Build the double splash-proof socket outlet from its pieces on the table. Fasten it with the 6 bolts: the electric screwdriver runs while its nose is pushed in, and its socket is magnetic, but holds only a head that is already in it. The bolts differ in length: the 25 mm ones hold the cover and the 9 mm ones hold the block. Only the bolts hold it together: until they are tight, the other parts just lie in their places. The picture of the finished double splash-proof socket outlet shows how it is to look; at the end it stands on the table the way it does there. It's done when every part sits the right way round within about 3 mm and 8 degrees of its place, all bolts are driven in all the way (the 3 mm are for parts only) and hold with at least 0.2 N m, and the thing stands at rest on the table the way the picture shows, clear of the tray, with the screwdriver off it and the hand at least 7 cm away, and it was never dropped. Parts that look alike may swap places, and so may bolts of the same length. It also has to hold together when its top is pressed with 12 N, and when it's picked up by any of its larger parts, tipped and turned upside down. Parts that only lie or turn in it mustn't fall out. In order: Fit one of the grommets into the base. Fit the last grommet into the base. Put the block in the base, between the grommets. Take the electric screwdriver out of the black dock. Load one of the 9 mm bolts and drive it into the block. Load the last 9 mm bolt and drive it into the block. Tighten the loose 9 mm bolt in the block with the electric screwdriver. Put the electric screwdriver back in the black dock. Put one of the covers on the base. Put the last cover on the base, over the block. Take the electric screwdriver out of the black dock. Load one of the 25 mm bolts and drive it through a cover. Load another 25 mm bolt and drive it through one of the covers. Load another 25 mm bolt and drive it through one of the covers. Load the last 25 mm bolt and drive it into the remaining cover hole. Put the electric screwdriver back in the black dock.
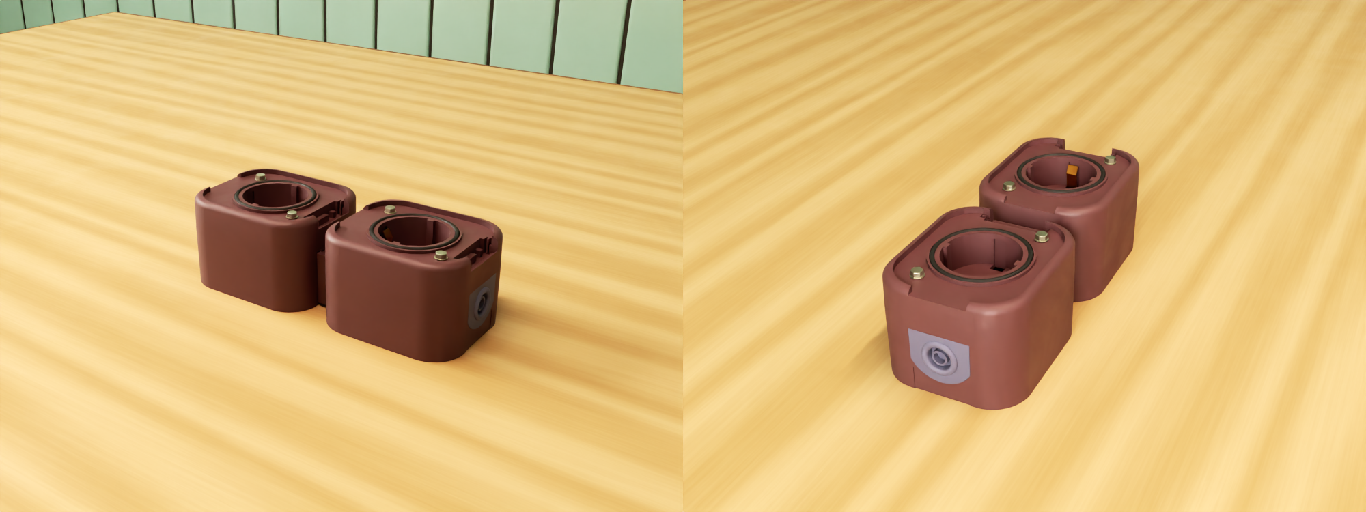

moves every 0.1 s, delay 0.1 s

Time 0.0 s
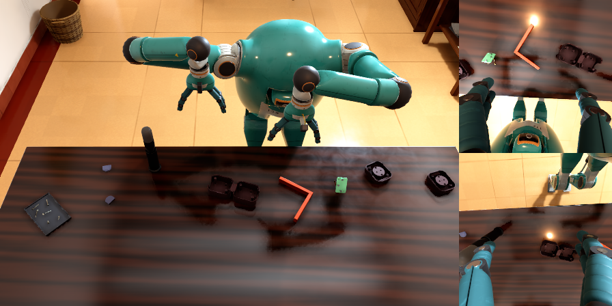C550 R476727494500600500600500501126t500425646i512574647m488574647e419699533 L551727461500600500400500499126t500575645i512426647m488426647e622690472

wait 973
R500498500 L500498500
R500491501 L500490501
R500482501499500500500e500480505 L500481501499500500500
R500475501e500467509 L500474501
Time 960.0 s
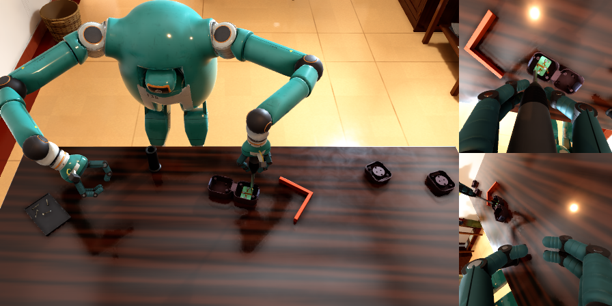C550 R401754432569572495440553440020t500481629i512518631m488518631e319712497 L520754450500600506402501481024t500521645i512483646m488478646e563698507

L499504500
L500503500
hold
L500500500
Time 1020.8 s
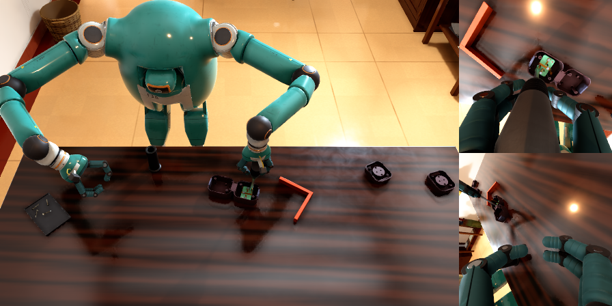C550 R401754432569572495440553440020t500481629i512518631m488518631e319711497 L521758450500599511402502481029t500524646i512476647m488478646e562707506

hold
L500498500499500500500i500504499
L500499500498500500500t500499499
L500499500497500500500t500498499
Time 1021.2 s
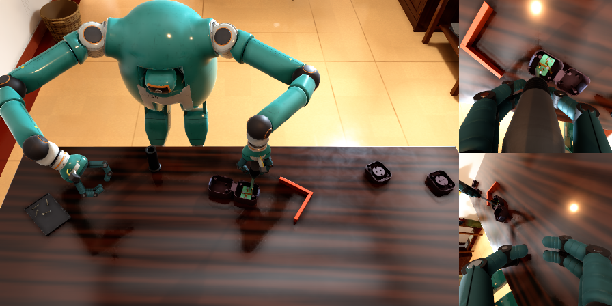C550 R401754432569572495440553440020t500481629i512518631m488518631e319711497 L521757451500599510402502481030t500525646i512478647m488478646e562706506

L500499500497500500500
L500499501496500500500
L500500501496500500500t500497500i500503500
L500500501496500500500
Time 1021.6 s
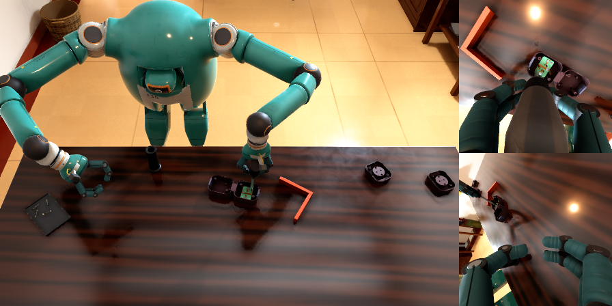C550 R401754432569572495440553440020t500481629i512518631m488518631e319711497 L521757451500600505402501481029t500525646i512478646m488478646e564706508

L500499500497500500500
L500499500498500500500t500497499i500503499
hold
hold
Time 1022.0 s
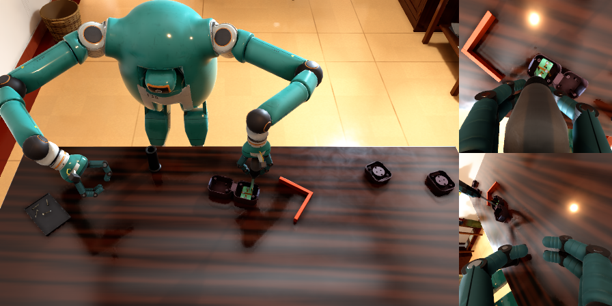C550 R401754432569572495440553440020t500481629i512518631m488518631e319711497 L521757451500600501402500481029t500524646i512478647m488478646e565705510

Lt500497499
hold
hold
hold
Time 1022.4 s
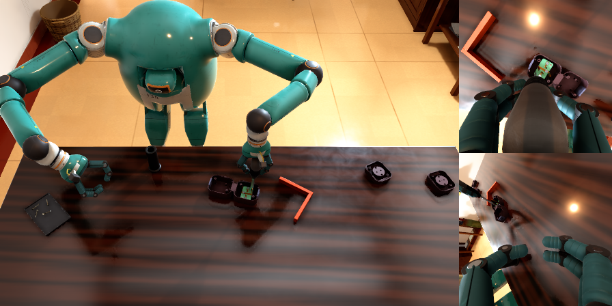C550 R401754432569572495440553440020t500481629i512518631m488518631e319711497 L521757451500600501402500481029t500524646i512478647m488478646e565705510

L500500500i500503498
L500501500
L500502500
L500502500t500497499
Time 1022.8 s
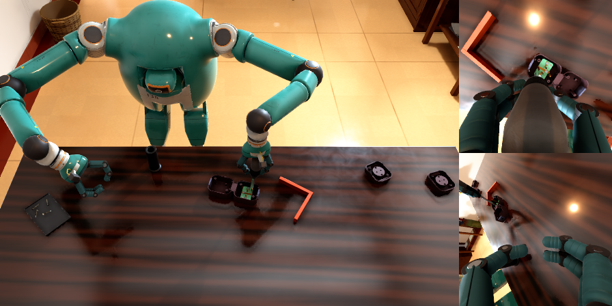C550 R401754432569572495440553440020t500481629i512518631m488518631e319711497 L521757451500600500402500481029t500523646i512477646m488478646e565705510

L500503501
Li500504499
hold
L500502500500500500500
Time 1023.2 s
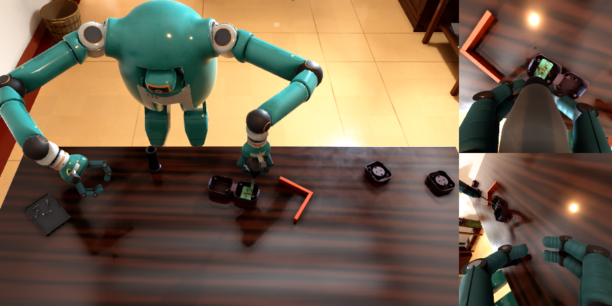C550 R401754432569572495440553440020t500481629i512518631m488518631e319711497 L521758451500600500402500481028t500523645i512477646m488478646e565705510

Lt500499500i500501500
L500501500t500492498i500505499m500506499
Lt500485495i500511497m500511496
Lt500481493i500515496m500514495
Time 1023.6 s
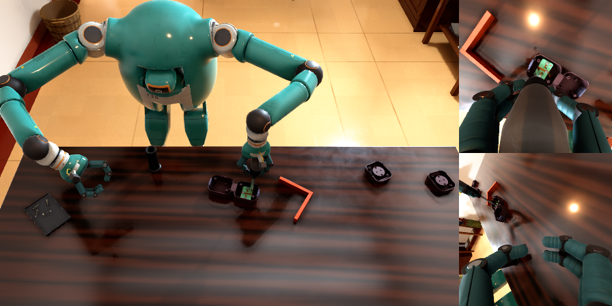C550 R401754432569572495440553440020t500481629i512518631m488518631e319711497 L521758451500600500402500481028t500523645i512477646m488479646e565705510

Lt500483493i500515495
Lt500483493i500518494m500507498
hold
hold
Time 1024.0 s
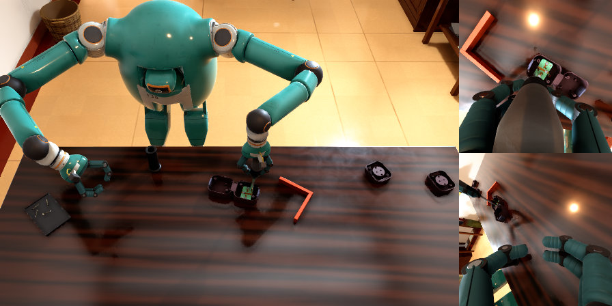C550 R401754432569572495440553440020t500481629i512518631m488518631e319711497 L520758451500600500402500481021t500520645i512477646m488487644e565705510

hold
Le500506500
hold
hold
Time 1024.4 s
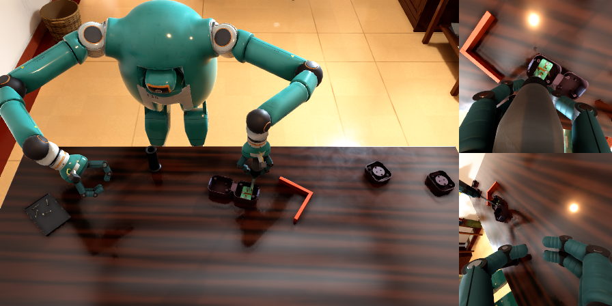C550 R401754432569572495440553440020t500481629i512518631m488518631e319711497 L520758451500600500402500481021t500520645i512477646m488487644e565706510

hold
hold
hold
hold
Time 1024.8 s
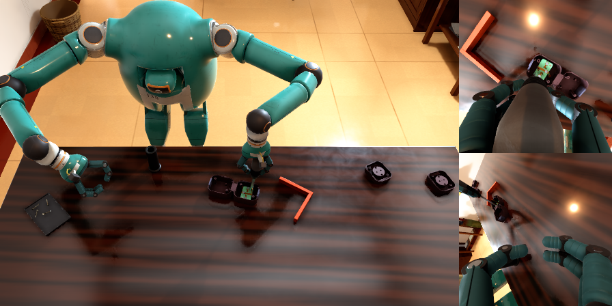C550 R401754432569572495440553440020t500481629i512518631m488518631e319712497 L520758451500600500402500481021t500520645i512477646m488487644e565707510

hold
hold
hold
hold
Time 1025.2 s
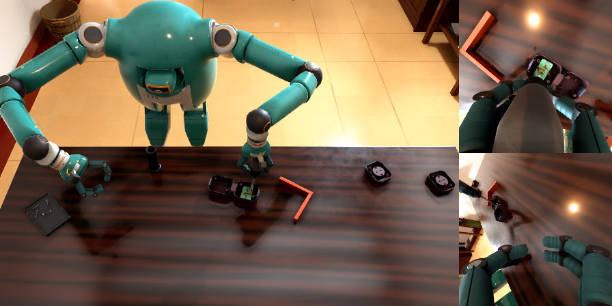C550 R401754432569572495440553440020t500481629i512518631m488518631e319712497 L520758451500600500402500481021t500520645i512477646m488487644e565707510

hold
hold
hold
Li500519494
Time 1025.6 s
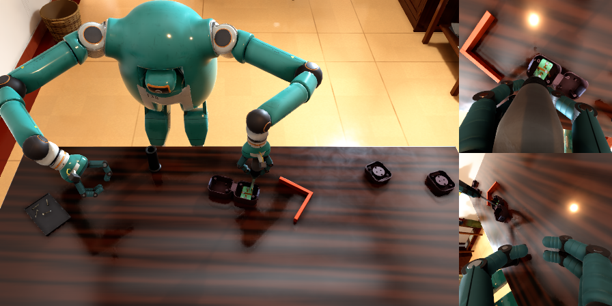C550 R401754432569572495440553440020t500481629i512518631m488518631e319712497 L520758451500600500402500481021t500520645i512477646m488487644e565707510

hold
hold
hold
hold
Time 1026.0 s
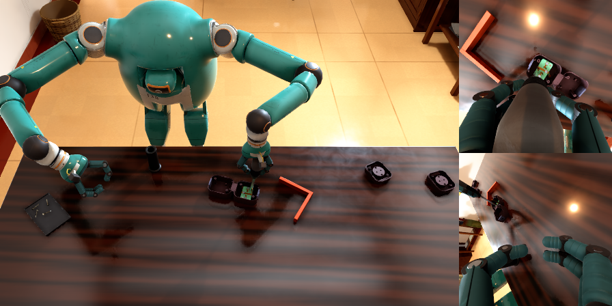C550 R401754432569572495440553440020t500481629i512518631m488518631e319712497 L520758451500600500402500481021t500520645i512477646m488487644e565707510

hold
Lm500505499
hold
hold
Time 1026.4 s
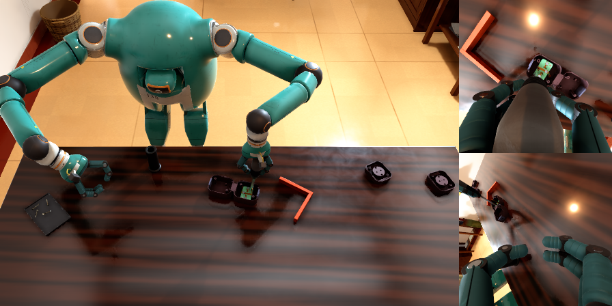C550 R401754432569572495440553440020t500481629i512518631m488518631e319712497 L520758451500600500402500481021t500520645i512477646m488487644e565707510

hold
hold
hold
hold
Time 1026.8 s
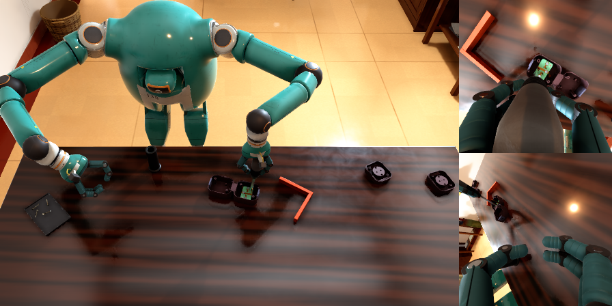C550 R401754432569572495440553440020t500481629i512518631m488518631e319712497 L520758451500600500402500481021t500520645i512477646m488487644e565707510

hold
Lt500483494
hold
hold
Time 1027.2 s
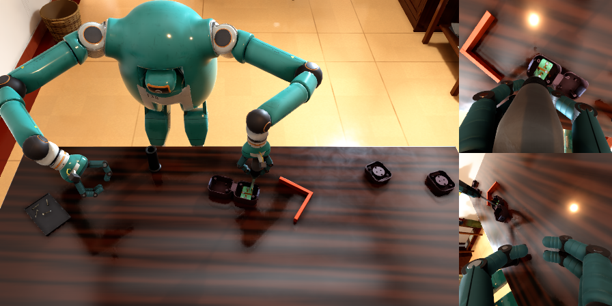C550 R401754432569572495440553440020t500481629i512518631m488518631e319712497 L520758451500600500402500481021t500520645i512477646m488487644e565707510

Lm500506498
hold
hold
hold
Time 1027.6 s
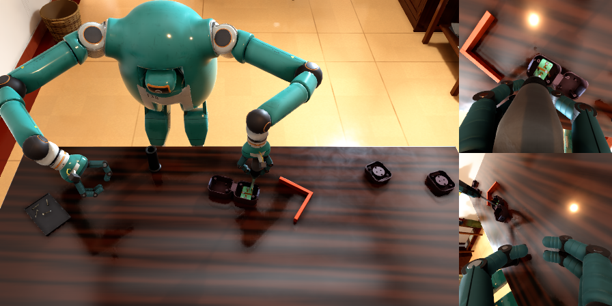C550 R401754432569572495440553440020t500481629i512518631m488518631e319712497 L520758451500600500402500481021t500520645i512477646m488487644e565707510

hold
hold
hold
hold
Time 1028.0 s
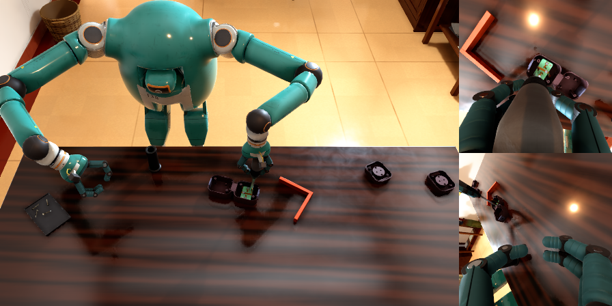C550 R401754432569572495440553440020t500481629i512518631m488518631e319712497 L520758451500600500402500481021t500520645i512477646m488487644e565707510

hold
hold
hold
hold
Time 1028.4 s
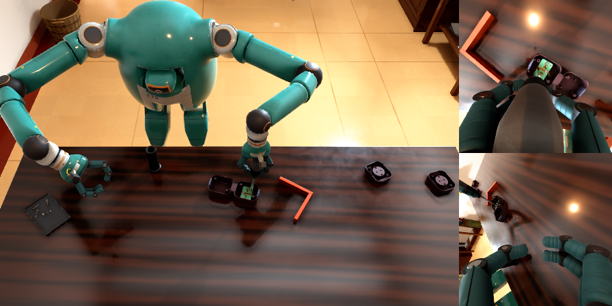C550 R401754432569572495440553440020t500481629i512518631m488518631e319712497 L520758451500600500402500481021t500520645i512477646m488487644e565707510

Li500519493
hold
hold
hold
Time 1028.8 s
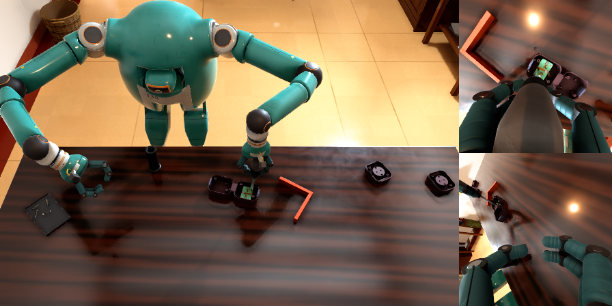C550 R401754432569572495440553440020t500481629i512518631m488518631e319712497 L520758451500600500402500481021t500520645i512477646m488487644e565707510

hold
hold
hold
hold
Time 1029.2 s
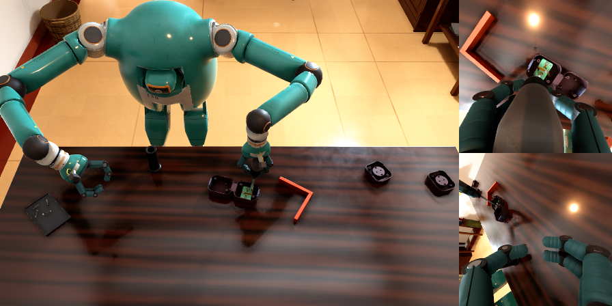C550 R401754432569572495440553440020t500481629i512518631m488518631e319712497 L520758451500600500402500481021t500520645i512477646m488487644e565707510

hold
hold
hold
hold
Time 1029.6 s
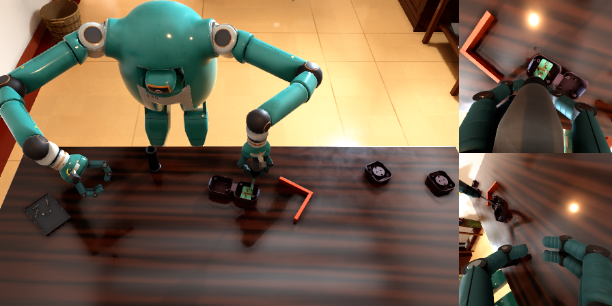C550 R401754432569572495440553440020t500481629i512518631m488518631e319712497 L520758451500600500402500481021t500520645i512477646m488487644e565707510

hold
hold
hold
hold
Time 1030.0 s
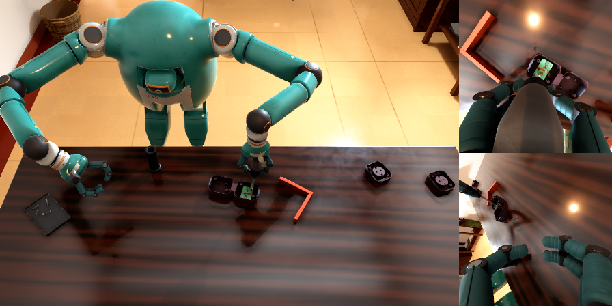C550 R401754432569572495440553440020t500481629i512518631m488518631e319712497 L520758451500600500402500481021t500520645i512477646m488487644e565707510

hold
hold
hold
hold
